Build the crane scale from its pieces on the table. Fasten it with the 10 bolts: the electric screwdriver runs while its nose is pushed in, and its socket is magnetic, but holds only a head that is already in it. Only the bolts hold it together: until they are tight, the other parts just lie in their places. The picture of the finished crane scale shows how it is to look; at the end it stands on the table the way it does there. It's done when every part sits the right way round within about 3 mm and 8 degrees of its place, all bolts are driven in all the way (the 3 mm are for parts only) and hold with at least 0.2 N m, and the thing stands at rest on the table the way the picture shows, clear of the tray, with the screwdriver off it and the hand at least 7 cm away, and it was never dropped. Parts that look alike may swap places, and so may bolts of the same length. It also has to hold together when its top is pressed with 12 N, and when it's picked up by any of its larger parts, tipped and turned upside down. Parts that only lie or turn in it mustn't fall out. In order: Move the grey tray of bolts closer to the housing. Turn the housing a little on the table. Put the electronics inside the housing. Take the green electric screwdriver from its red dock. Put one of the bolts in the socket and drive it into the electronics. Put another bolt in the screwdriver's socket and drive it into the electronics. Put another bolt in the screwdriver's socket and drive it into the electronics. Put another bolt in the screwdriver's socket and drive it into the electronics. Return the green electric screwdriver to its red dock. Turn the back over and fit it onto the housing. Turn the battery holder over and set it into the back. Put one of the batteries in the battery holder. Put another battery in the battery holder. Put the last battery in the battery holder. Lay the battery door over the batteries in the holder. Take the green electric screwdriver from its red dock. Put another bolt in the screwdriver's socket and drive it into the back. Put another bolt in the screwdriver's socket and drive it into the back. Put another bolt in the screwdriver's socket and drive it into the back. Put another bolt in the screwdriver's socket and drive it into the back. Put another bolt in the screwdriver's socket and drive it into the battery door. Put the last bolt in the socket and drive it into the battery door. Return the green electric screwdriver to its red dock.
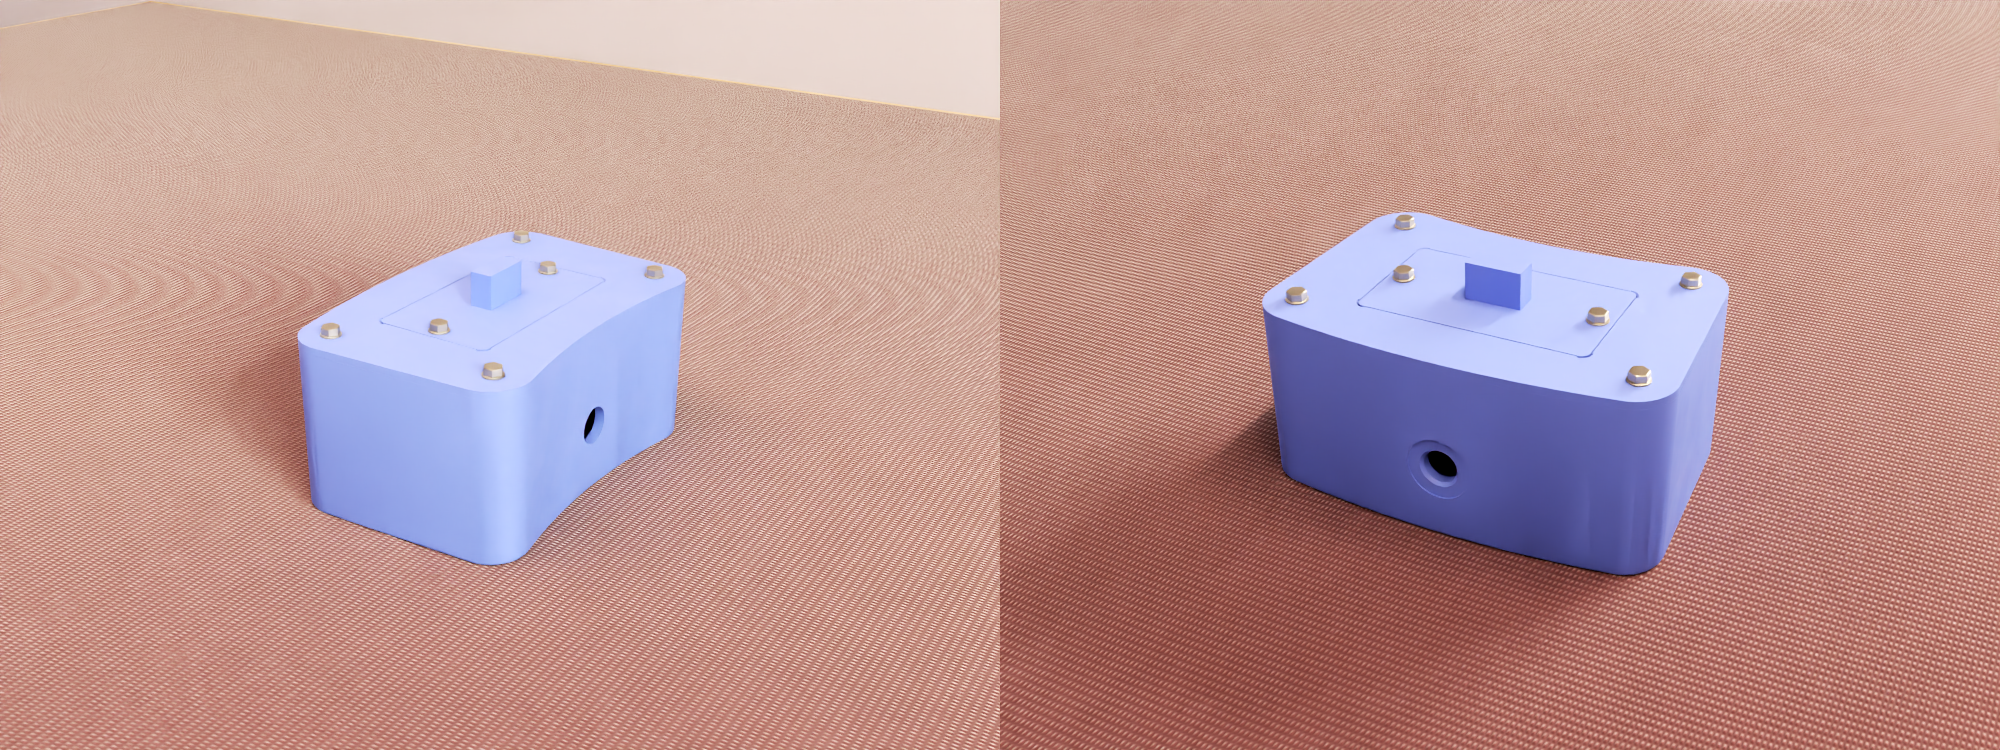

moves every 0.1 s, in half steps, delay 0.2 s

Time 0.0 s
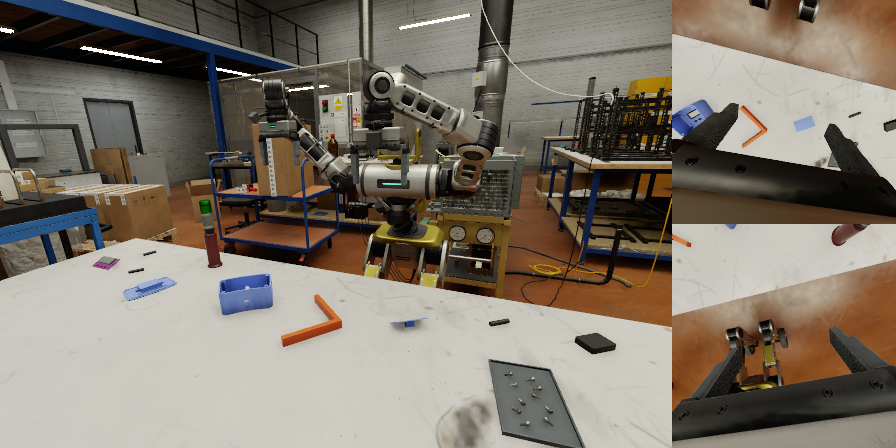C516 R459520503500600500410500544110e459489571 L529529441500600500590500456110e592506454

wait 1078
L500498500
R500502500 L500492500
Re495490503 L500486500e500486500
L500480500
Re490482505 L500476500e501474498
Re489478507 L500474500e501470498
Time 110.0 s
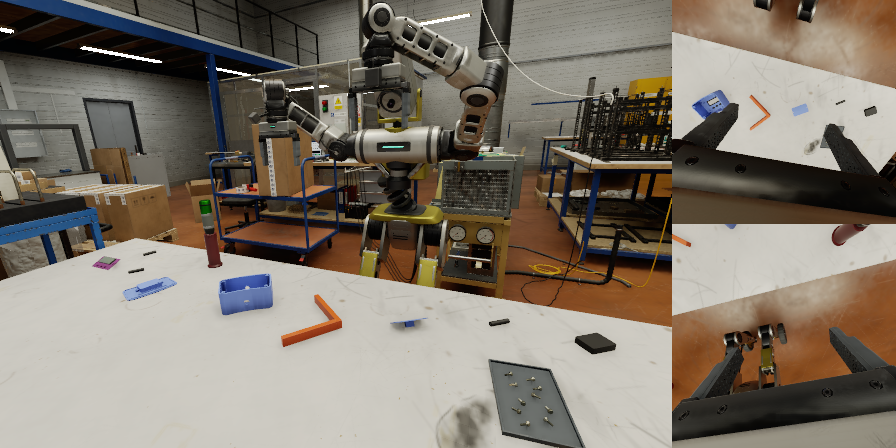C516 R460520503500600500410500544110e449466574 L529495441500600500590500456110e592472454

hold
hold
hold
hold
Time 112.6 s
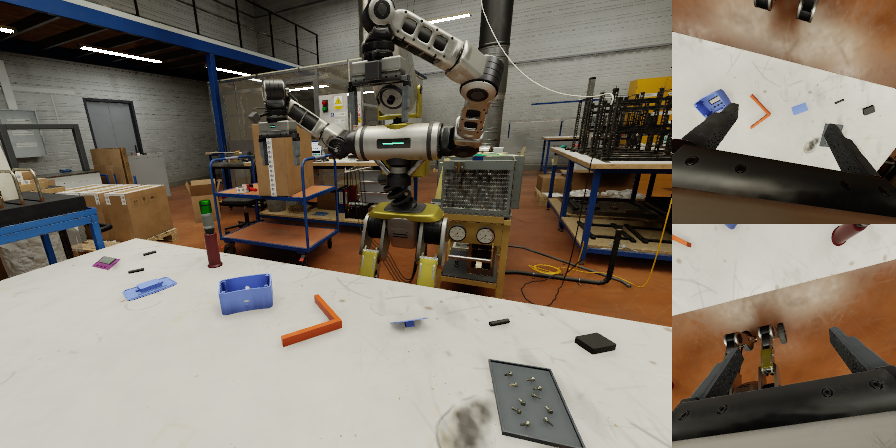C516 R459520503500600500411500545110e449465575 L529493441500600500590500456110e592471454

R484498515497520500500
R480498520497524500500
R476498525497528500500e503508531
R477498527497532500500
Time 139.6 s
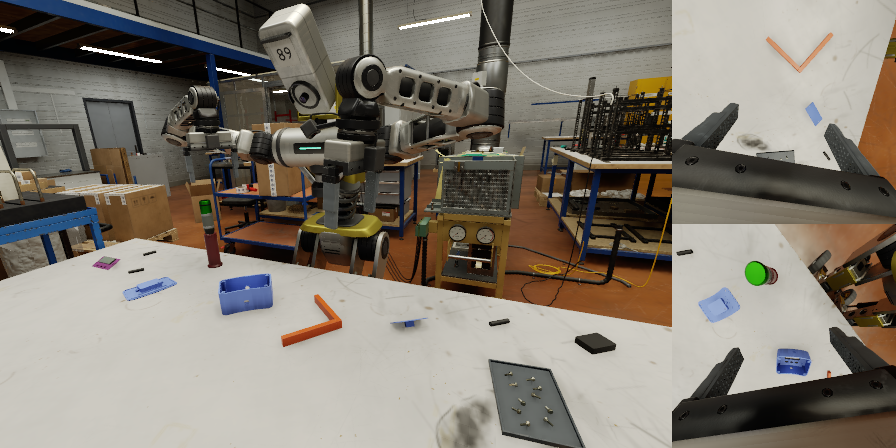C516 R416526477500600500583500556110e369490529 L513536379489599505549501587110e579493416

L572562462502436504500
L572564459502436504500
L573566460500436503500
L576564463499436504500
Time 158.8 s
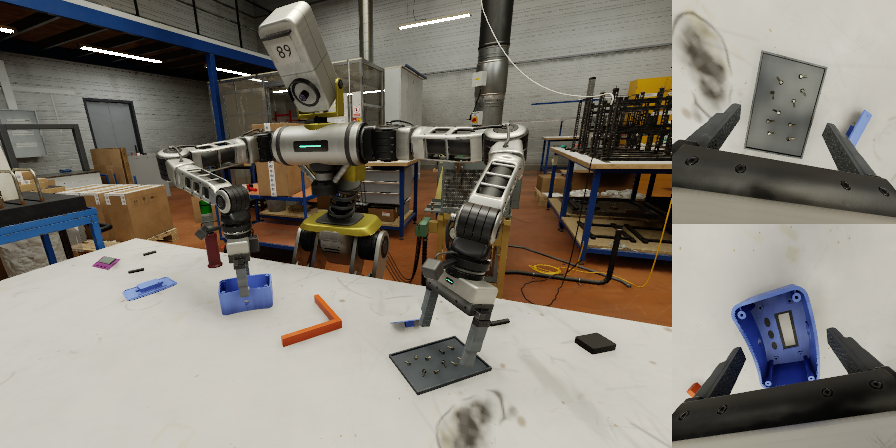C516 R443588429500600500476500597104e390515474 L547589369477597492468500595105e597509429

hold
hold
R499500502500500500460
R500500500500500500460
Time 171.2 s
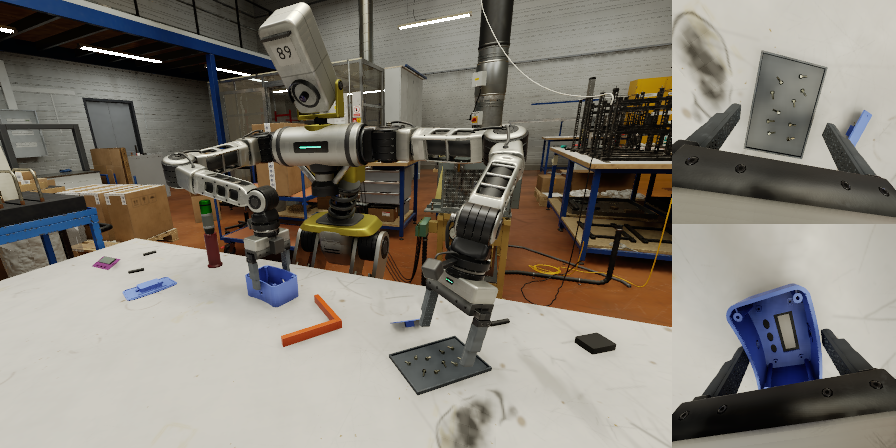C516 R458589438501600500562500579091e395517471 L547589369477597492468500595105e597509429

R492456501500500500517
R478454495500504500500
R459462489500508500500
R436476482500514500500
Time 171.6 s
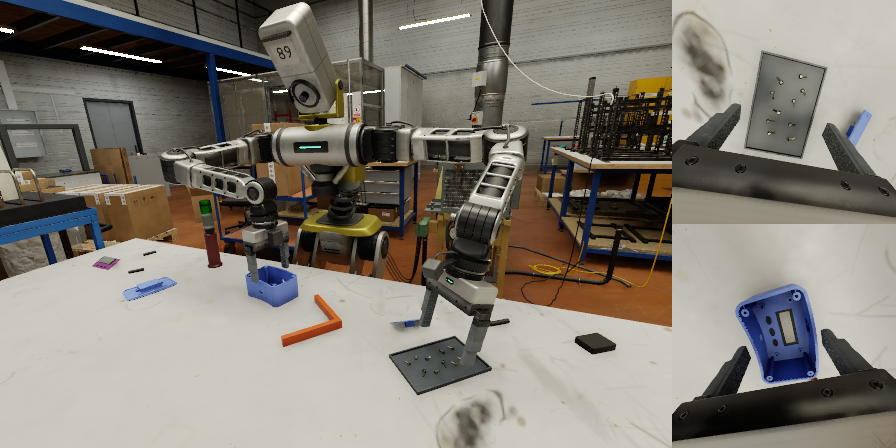C516 R456581438500600499562500578108e393513472 L547589369477597492468500595105e597509429

R416488481501518498500
R405496479501518498500
R399498480500518500500
R399496483498520499500
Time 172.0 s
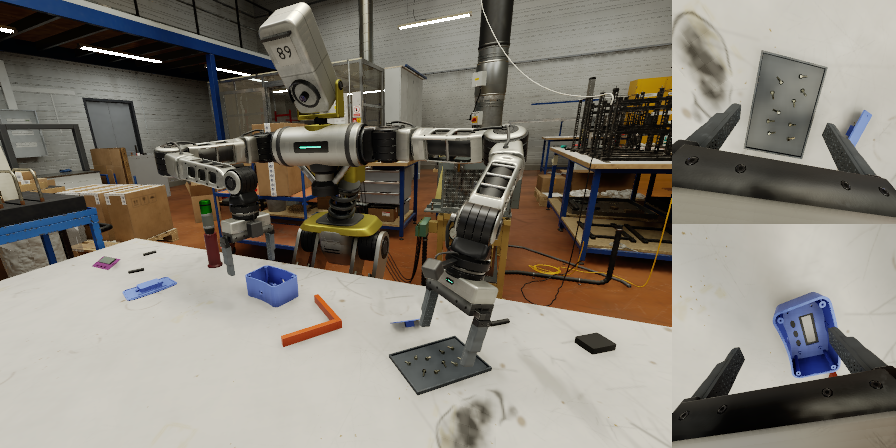C516 R442577435501600500570499571108e384511481 L547589369477597492468500595105e597509429

R398494487497520497500
R400494491496520499500
R400494494496520499500
R399494498494520498500
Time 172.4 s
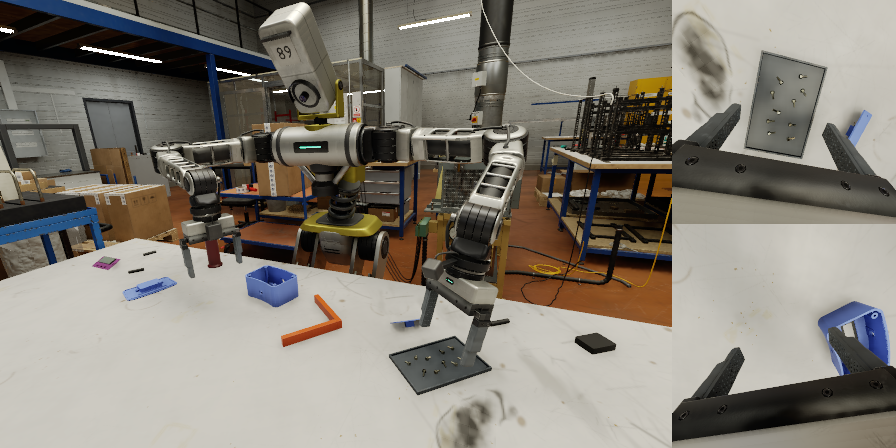C516 R420576431503600498580499560108e376510492 L547589369476597492468500595105e597509429

R398492503493520496500
R396492508493520496500e478492557
R395492513493520496500
R398490518491520498500
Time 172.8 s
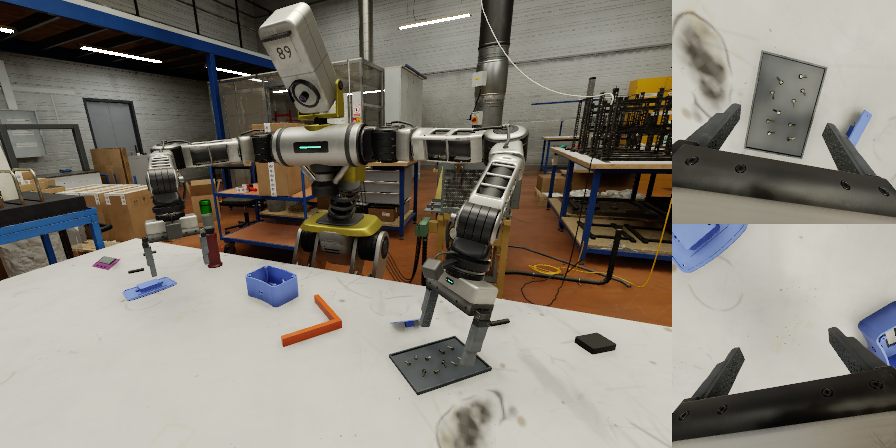C516 R398574431504600493588500548108e371509504 L547589369477597492468500595105e597509429

R401490521490520497500
R404490526490520497500
R409488530488520498500
R411490534488520498500
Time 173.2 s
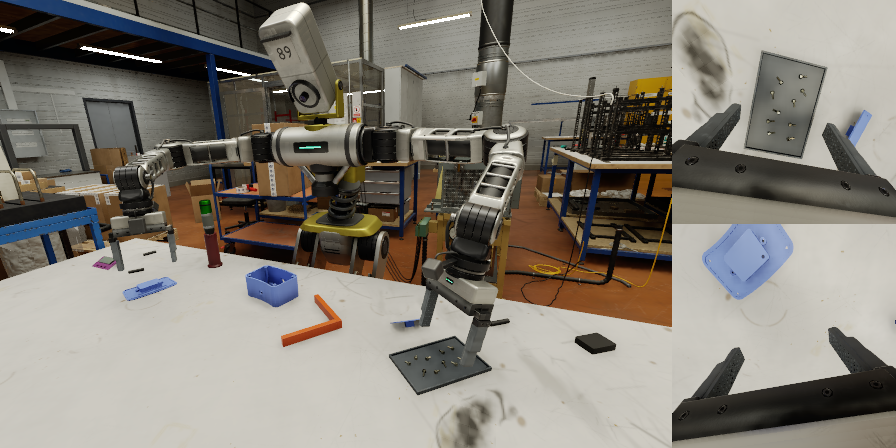C516 R376572436506599486594500534108e368509516 L547589369477597492468500595105e597509429

R411494540488520498500
R411496545488520498500
R413496550487518500500
R415496554487520500500
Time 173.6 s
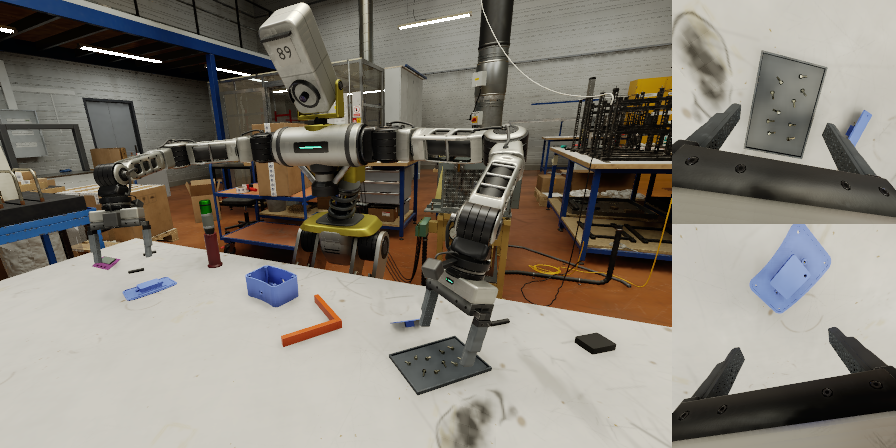C516 R357570444504597476598500520108e367509529 L547589369477597492468500595105e597509429

R417496558487520500500
R421498562487520500500
R424502564486520501500
R430506569487520502500
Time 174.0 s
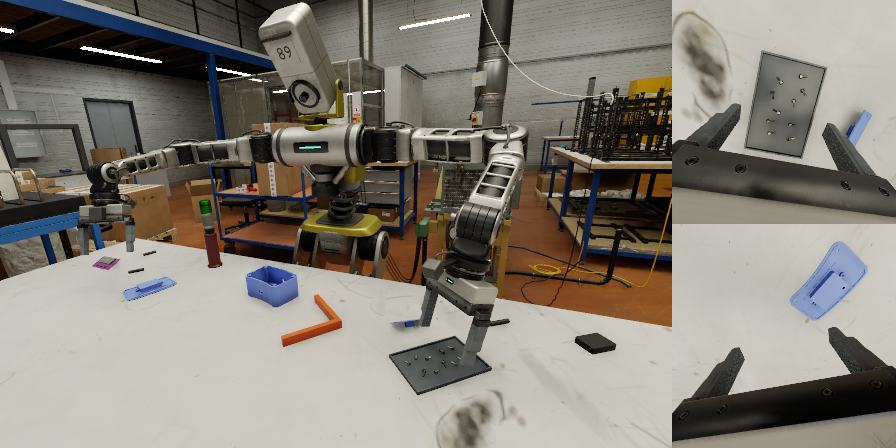C516 R339569455501594467600501505108e368509540 L547589369477597492468500595105e597509429

R435508573489520501500
R437512577487522500500
R438516582487522502500
R444518584487520502500
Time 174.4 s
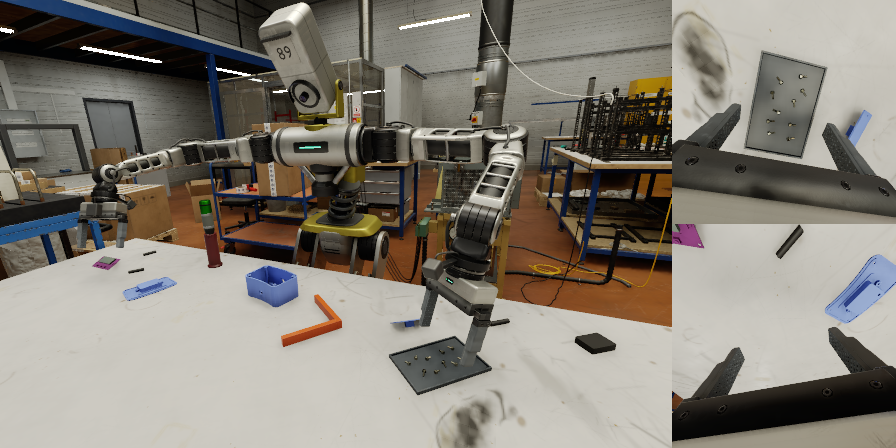C516 R324571471495591458600501490108e371509551 L547589369476597492468500595105e597509429

R449520585487520502500
R453524589490522502500
R456526591490522502500
R462530591490520502500
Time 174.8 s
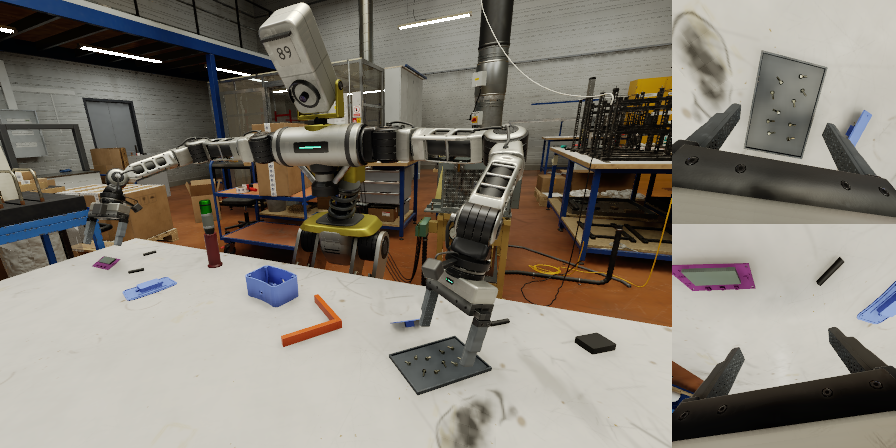C516 R313575489486586452597501475108e374507560 L547589369477597492468500595105e597509429

R467532582490520502500
R472534558493516502500
R479536534496510502500
R487530510
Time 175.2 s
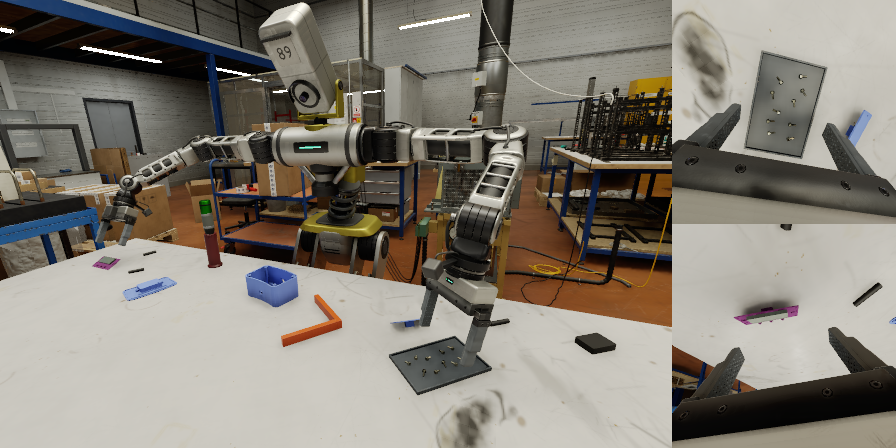C516 R305581507478583448592500460108e376506564 L547588369477597492468500595105e597509429

R493520496500502500500
hold
hold
R500500500
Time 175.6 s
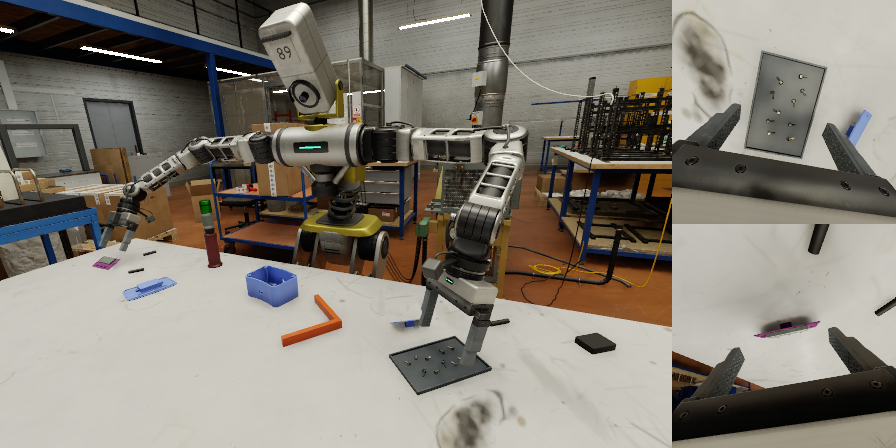C516 R302587509476582448591500457108e375508561 L547589369477597492468500595105e597509429

hold
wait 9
R500502497
R499506492
R499514486
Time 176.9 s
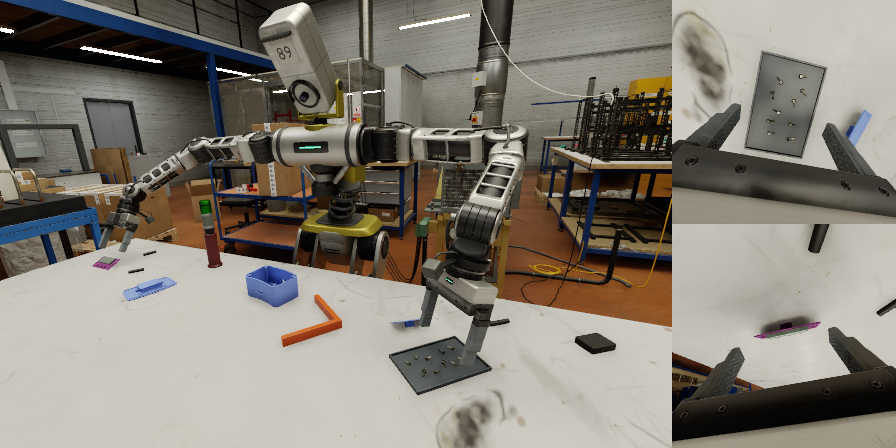C516 R302587509476582448590500457108e375508561 L547589369477597492468500595105e597509429

R498520480
R496526480
R494528479
R493528484
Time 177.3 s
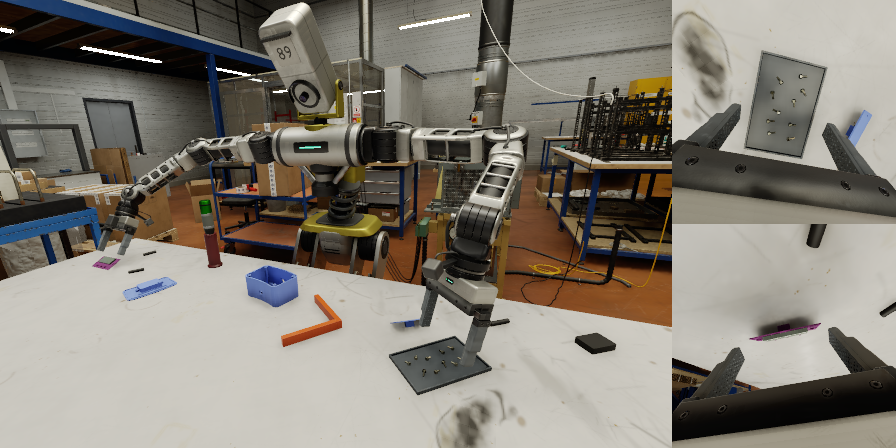C516 R302590505476582448590500457108e373510557 L547589369477597492468500595105e597509429

R495526485
R496520489
R496512492
hold
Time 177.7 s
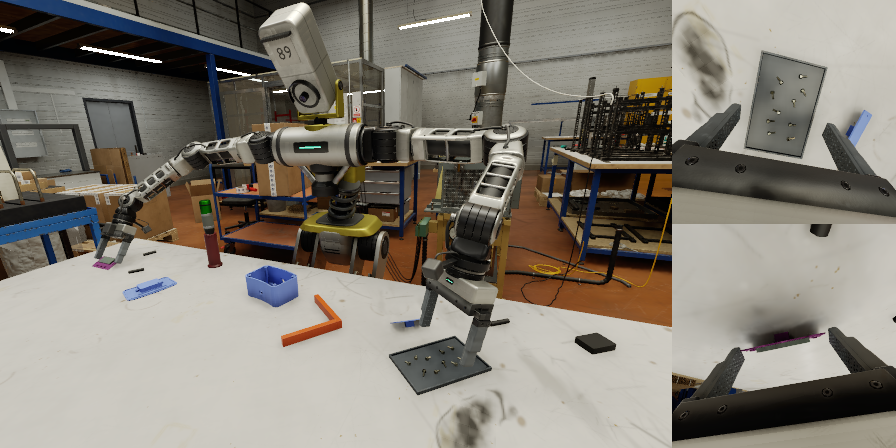C516 R301596502476582448591500458108e371513552 L547589369477597492468500595105e597509429

R501502498
R500500500500498500460
R500500500500498500460
R500500500500500500460
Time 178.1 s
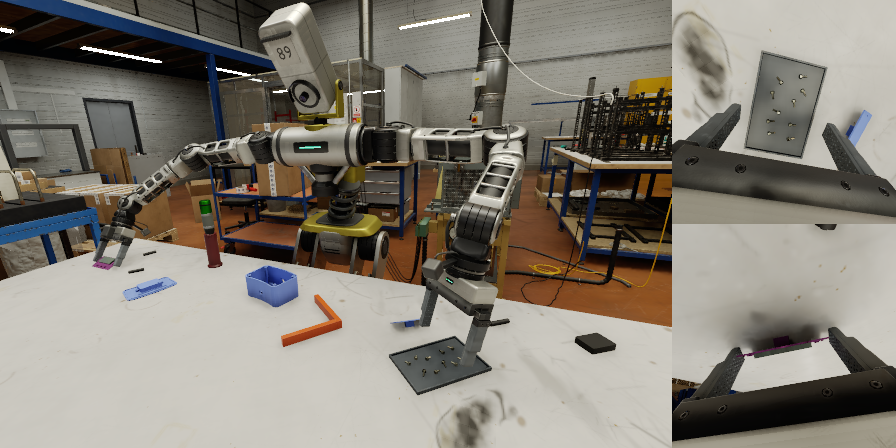C516 R300597501476582448591500458108e371514551 L547589369477597492468500595105e597509429

R500500500500500500490
R500500500500500500490
R500500500500500500490
hold
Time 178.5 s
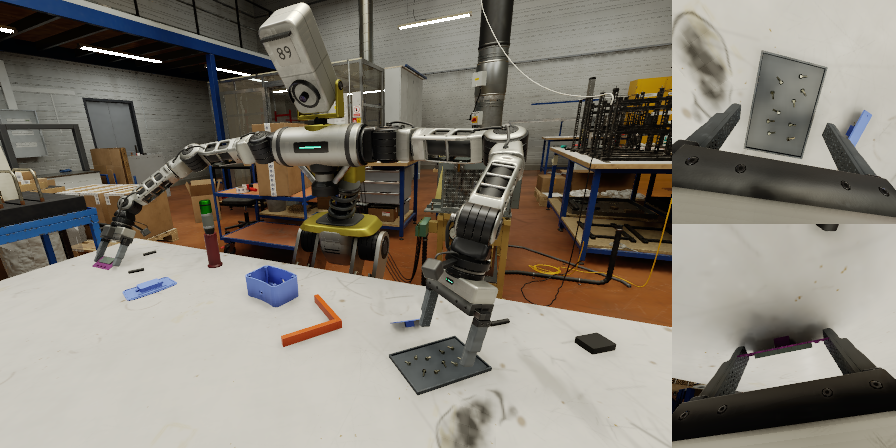C516 R300597501476582448591500458095e371514551 L547589369477597492468500595105e597509429

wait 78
R500496500 L495498503502500501460
R500486500 L484496513507498504460
R503474497500502500500 L467490527513494506460
R509460492501502498500 L447486544522492511460
R521452484504506495500 L429480558530490515500
R542456473508514491500 L419478565531488516500
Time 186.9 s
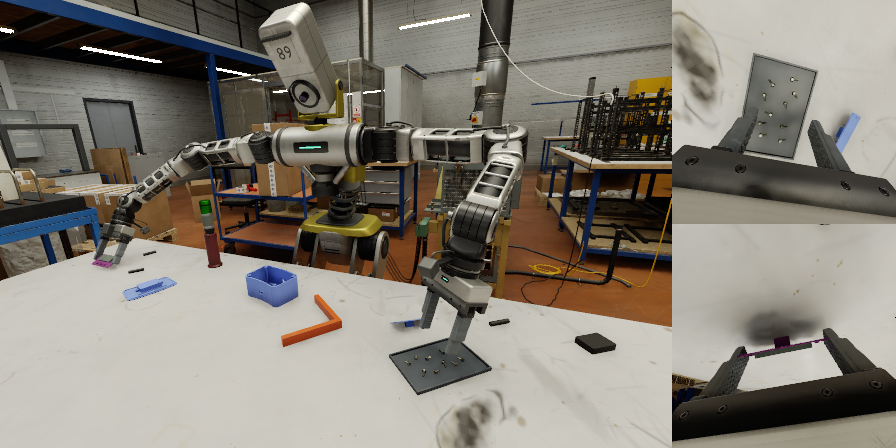C516 R301593501476582449590500457095e372511554 L542587373473596498465492593044e597509428

R558464460510522488500 L415476566533488517500
R567468452513528485500 L416476568533490517500
R571472447514530483500 L417476566533490517500
R576472444516532482500 L416474568534488516500e481500482
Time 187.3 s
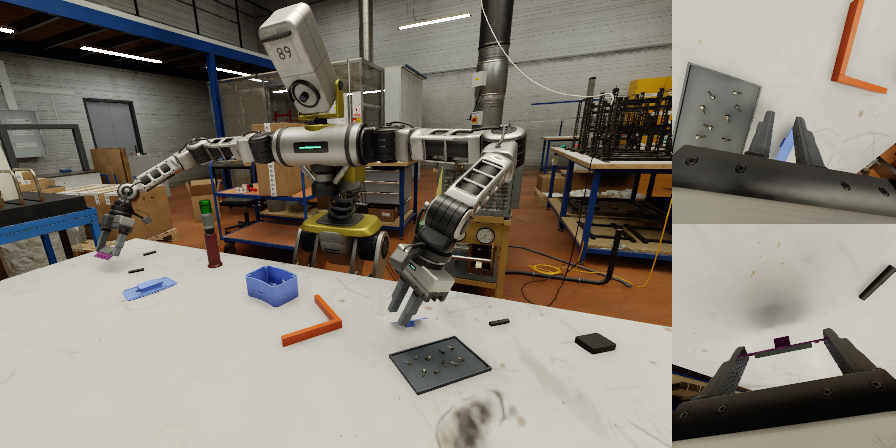C516 R310584494476587456585497447095e375507561 L525582387462591517460467585025e594510426

R579472441516532482500 L413472568535488517500
R578470443517532483500 L414470564534488519500
R578470445516532482500 L414472561534488519500
R581470445516532482500 L414474561533488520500
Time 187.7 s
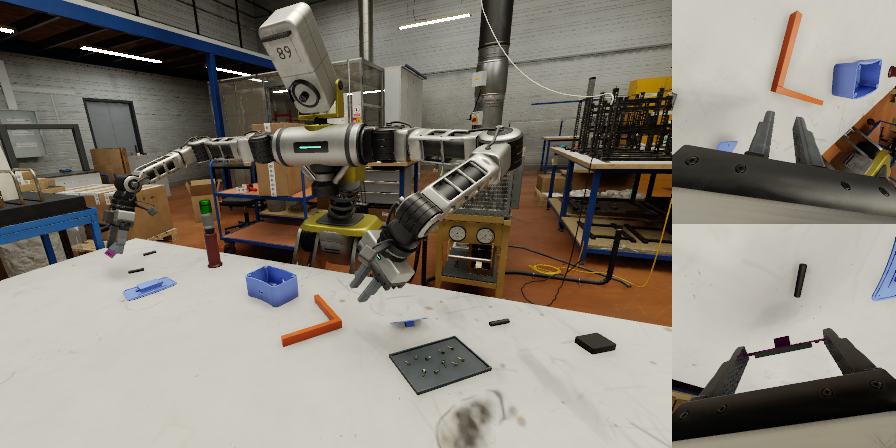C516 R327578482479594472570494429095e373508557 L507577401449579535459442570025e590511422

R584472445517532480500 L414474561530488523500
R585472446517532480500 L414472564529488525500e480516486
R588474452516532482500e485498435 L412470564528486526500
R594476457514532480500 L411470561528486526500
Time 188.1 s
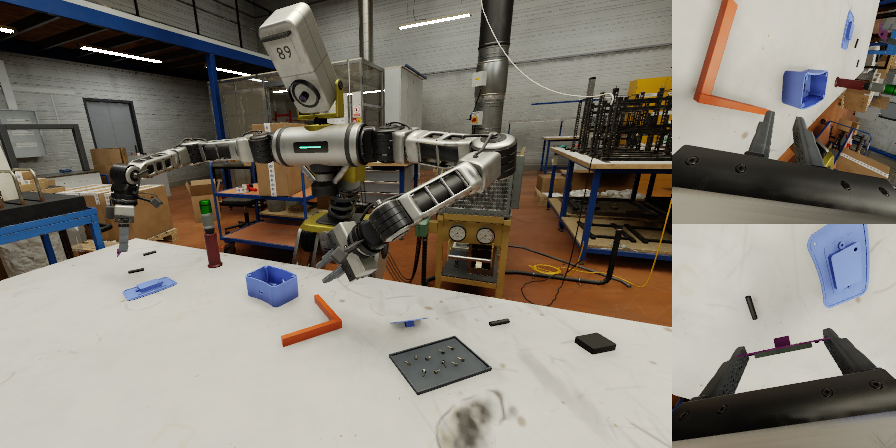C516 R344572470487598487550496414095e369510545 L488571414435560546464422550025e585515419

R597478460510532479500 L411470561528488526500
R599484466507532477500 L414472564528488526500
R600482472502532476500 L416468562528486526500
R604482476499532476500 L417468563528486526500
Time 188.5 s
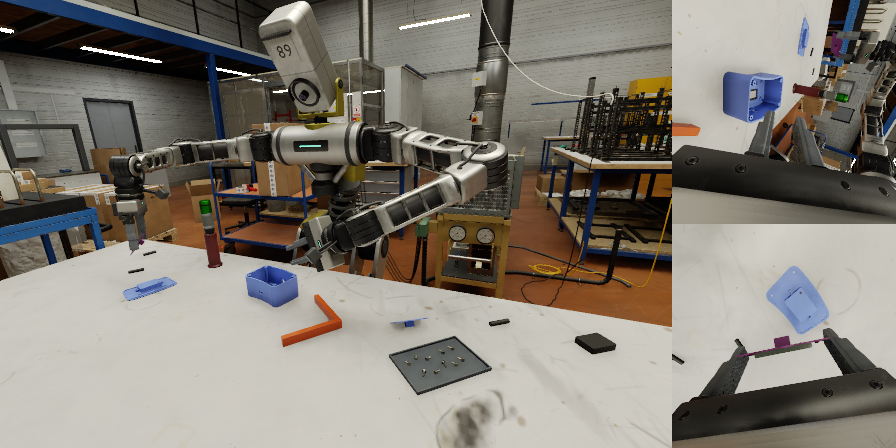C516 R364567461500600498528498404095e367509534 L469564428421536550476408529025e578521415

R608484481499530476500e500496484 L418468562526488525500
R611486484498530475500 L425472551525488524500e455578509
R609488485498532475500e499500489 L438478539520490520500
R608488487499532476500 L461488524512494513500
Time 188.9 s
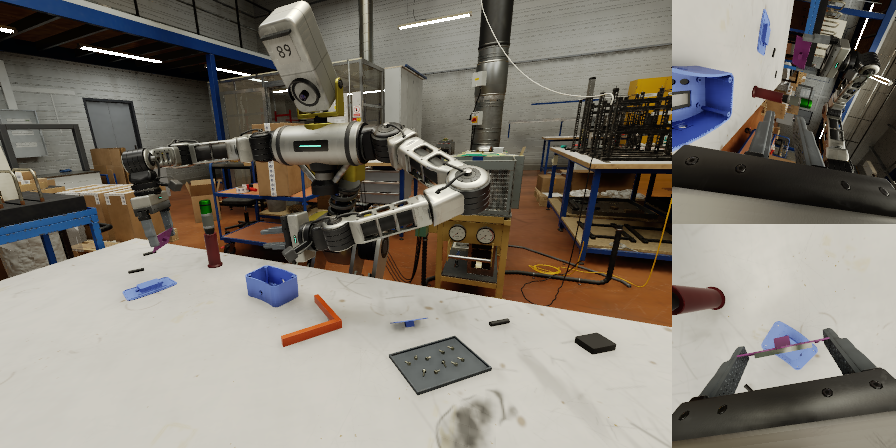C516 R387563456516599496505495400095e367510530 L452557441413511548491401508025e568535416

R608482484497532476500 L481488510504496508500
R611486487498532475500 L495498503
R609486485498530475500
R605486484498530477500
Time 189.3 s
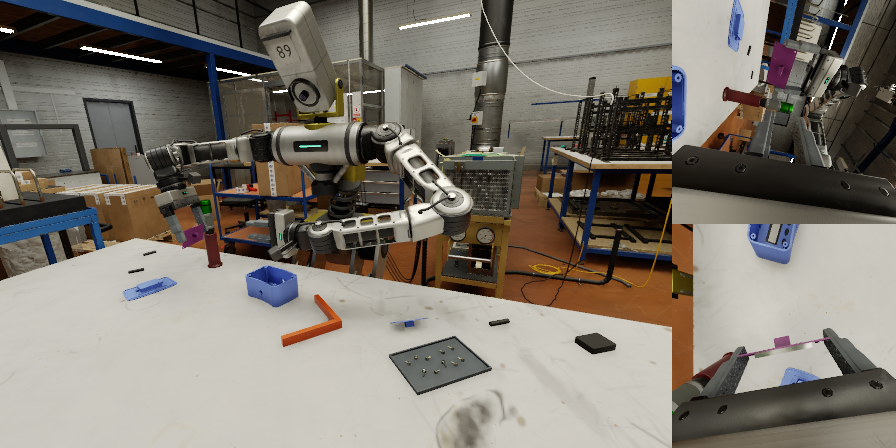C516 R410560453531594488480495402095e367511526 L444555446410500544500400500025e565542418

R592488484498528477500e502502473
R567492489499522483500
R542494494499514489500
R520496498
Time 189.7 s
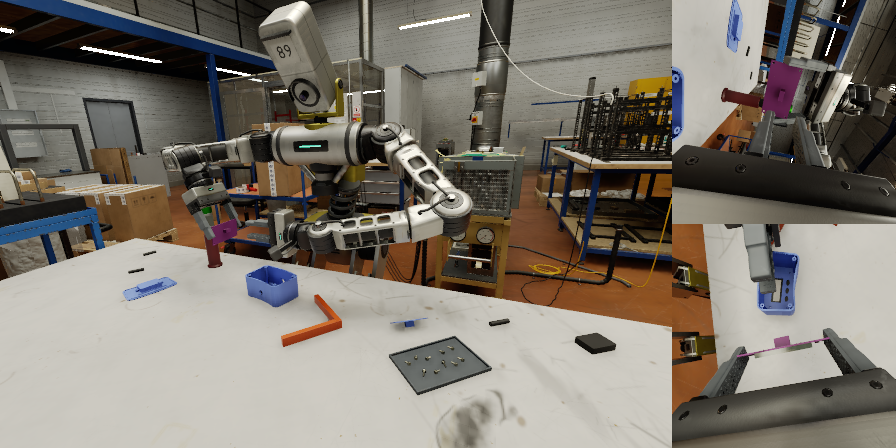C516 R431558450543588480460499408095e368512521 L444555446410500544500400500025e565542418

hold
R500500500
hold
hold
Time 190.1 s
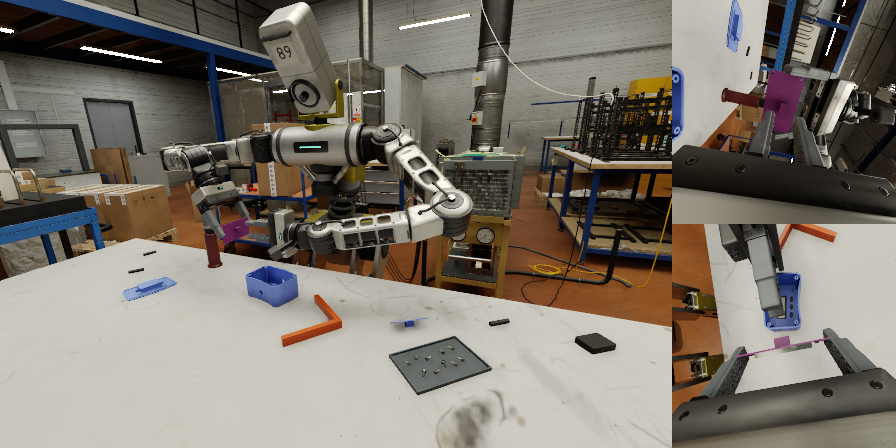C516 R435557450545586478456500410095e368512520 L444555446410500544500400500025e565542418

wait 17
L497500500
L492502504502500501500
L485504505
L474504509502500501500
L467502511500500503500
L470500514
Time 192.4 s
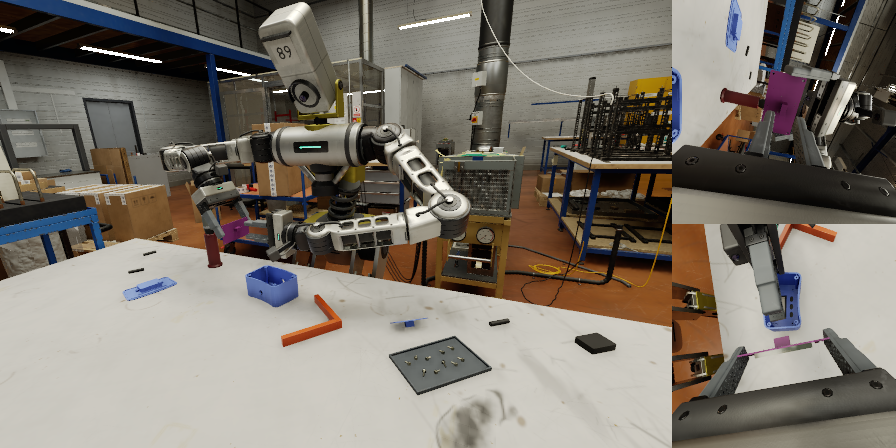C516 R435557450545586478456500410095e368512520 L442555447410499544500400499025e561544418

L477500512
L485500508
L492502504
hold
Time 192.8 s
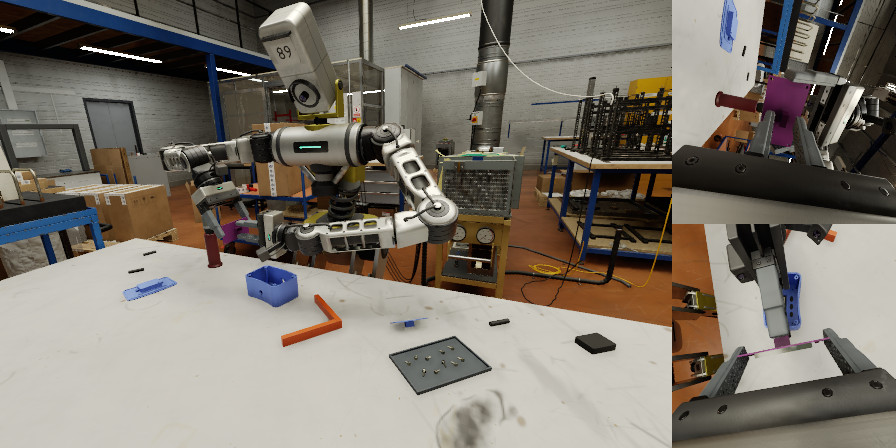C516 R435557450545586478456500410095e368512520 L436555449410498544502400499025e556546418

hold
L500500500500500500475
hold
hold
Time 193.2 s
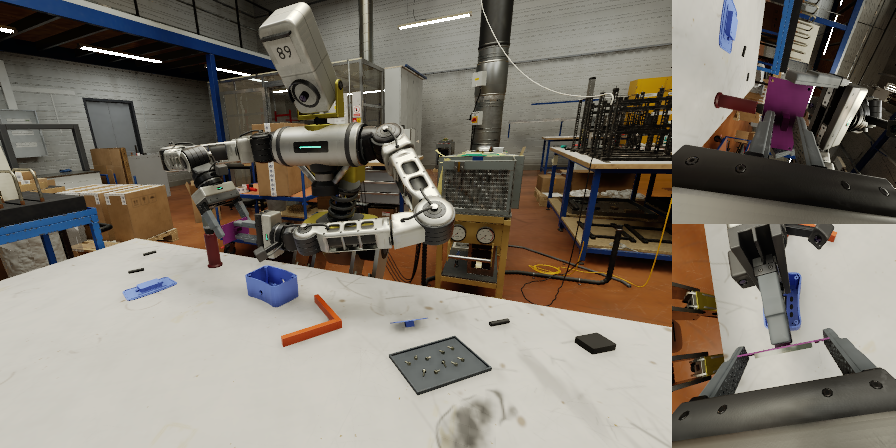C516 R435557450545586478456500410095e368512520 L435556450410498544502400499025e556547418

hold
hold
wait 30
R500498500500500500514
R500498500500500500513
